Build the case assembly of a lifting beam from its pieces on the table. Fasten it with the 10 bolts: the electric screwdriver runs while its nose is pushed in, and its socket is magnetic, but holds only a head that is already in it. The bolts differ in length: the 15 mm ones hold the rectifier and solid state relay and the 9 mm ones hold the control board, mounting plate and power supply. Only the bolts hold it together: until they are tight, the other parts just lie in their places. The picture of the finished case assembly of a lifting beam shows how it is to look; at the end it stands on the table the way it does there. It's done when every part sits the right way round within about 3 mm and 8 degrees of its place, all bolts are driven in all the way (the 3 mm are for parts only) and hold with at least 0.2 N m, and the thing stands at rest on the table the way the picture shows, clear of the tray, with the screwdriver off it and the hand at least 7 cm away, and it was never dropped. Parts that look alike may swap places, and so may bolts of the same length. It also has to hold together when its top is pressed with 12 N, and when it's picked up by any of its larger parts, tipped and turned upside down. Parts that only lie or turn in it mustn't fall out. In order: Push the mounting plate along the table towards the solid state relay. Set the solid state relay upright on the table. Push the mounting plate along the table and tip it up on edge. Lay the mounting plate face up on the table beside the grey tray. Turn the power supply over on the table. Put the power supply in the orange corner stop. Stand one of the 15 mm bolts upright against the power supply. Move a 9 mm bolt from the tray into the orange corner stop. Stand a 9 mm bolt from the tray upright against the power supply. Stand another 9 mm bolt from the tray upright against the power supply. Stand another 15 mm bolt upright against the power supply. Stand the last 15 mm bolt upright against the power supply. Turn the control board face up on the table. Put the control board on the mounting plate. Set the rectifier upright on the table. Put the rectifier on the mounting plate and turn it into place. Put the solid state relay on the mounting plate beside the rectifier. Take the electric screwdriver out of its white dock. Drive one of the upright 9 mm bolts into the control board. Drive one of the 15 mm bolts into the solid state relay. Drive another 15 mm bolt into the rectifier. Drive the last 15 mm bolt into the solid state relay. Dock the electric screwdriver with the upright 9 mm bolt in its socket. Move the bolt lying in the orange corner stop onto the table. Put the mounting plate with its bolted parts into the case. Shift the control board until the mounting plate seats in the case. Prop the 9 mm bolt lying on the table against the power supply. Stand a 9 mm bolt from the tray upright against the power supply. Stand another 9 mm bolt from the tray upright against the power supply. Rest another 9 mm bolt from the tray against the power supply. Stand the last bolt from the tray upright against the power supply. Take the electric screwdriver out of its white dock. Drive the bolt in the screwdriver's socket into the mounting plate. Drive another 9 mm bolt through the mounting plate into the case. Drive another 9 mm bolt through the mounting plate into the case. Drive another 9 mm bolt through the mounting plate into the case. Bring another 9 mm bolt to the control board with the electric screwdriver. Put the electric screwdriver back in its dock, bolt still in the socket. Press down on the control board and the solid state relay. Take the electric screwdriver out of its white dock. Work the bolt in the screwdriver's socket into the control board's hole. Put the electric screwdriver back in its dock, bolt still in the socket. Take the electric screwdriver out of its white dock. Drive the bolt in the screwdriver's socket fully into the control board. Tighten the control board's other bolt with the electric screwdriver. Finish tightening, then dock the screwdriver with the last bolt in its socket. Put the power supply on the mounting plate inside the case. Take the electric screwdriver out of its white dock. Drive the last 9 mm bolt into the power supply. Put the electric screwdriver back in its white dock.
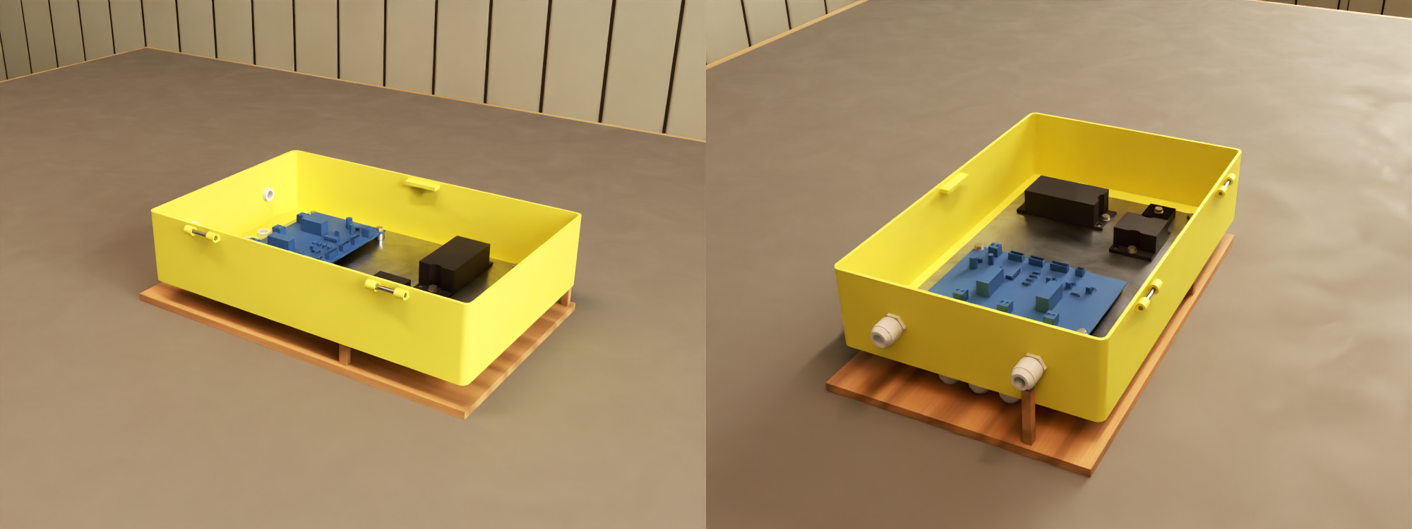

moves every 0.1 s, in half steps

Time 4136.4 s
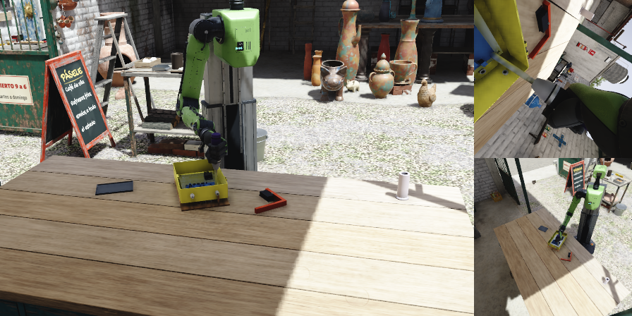C521 R471656658466509407594512467000t537565601i519534573m506533571r491530566e441642780

Rm499512484
hold
hold
hold
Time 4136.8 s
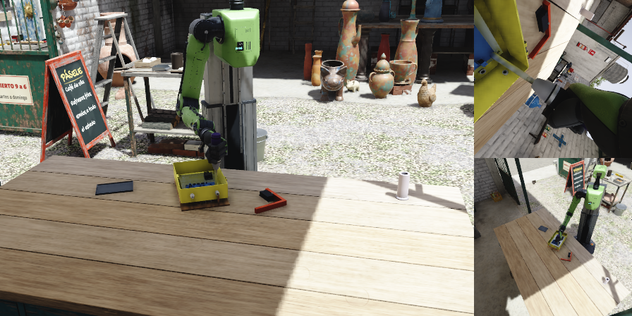C521 R471656658466509407594512467000t537565601i519534573m505533571r491530566e441642780

hold
Ri503510481
Rt497505497m500512485
hold
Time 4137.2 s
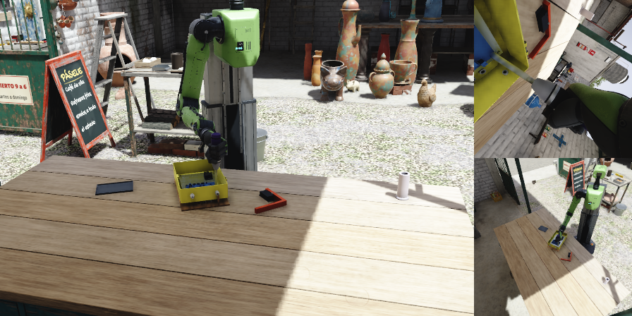C521 R471656658466509407594512467000t537565601i520534573m505533572r491530566e441642780

hold
hold
hold
hold
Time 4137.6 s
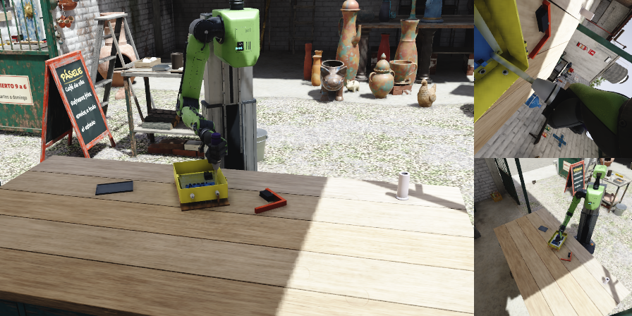C521 R471656658466509407594511467000t537565601i520534573m505534572r491530566e441642780

hold
hold
Rt497506497m501511484
hold
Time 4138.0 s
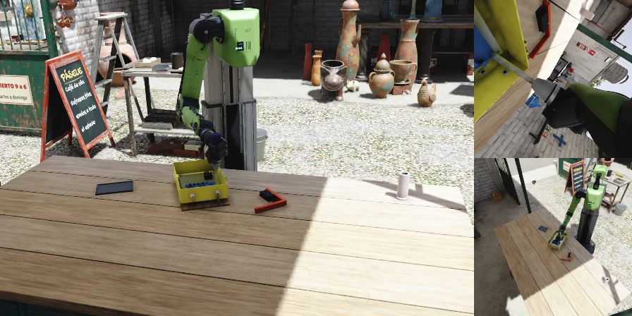C521 R471656658466509407594511467000t537565601i520534573m505533572r491530566e441642780

hold
hold
hold
hold
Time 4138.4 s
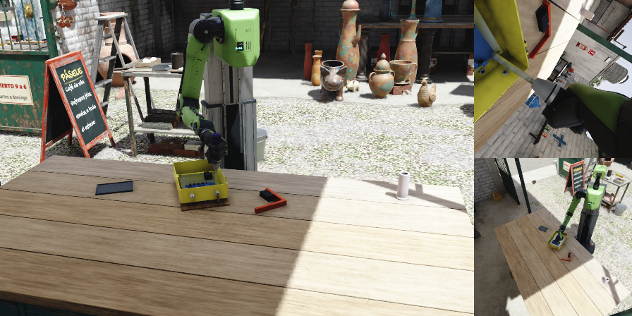C521 R471656658466509406594512467000t537565602i520534573m506533572r491530566e441642780

hold
Rm500511484
hold
hold
